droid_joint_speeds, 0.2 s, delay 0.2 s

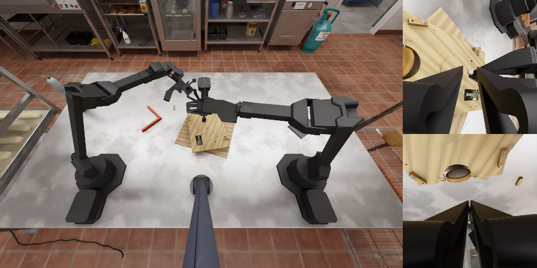R joints 71 25 78 -39 62 -100, 341 -2 909, 62 11 -78, -11 99 5, 2. L joints 39 34 67 55 79 -38, 368 11 924, -45 -67 -59, -72 -12 69, 15. Head 0 60. Camera -93 0 1412, 50 0 -87, 0 -100 0

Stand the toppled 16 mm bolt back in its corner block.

[0.00, 0.00, 0.00, 0.00, 0.00, 0.00, 1.00, 0.03, 0.00, 0.04, 0.01, -0.04, -0.01, 0.77, 0.00, 0.00]
